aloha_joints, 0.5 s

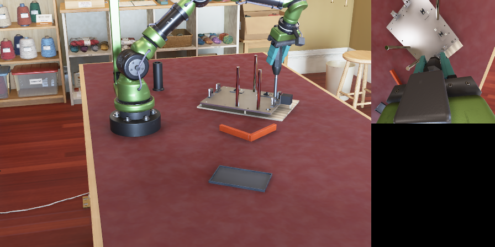R joints -12 44 -31 62 -103 -113 91, 504 41 189, -12 37 -92, 95 32 0, 37. Camera -162 -1522 617, 20 91 -37, 98 -22 -1
[-0.210, 0.767, -0.544, 1.083, -1.789, -1.967, 1.587, 0.39]

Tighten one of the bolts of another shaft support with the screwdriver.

[-0.242, 0.730, -0.586, 1.164, -1.799, -1.870, 1.644, 0.22]
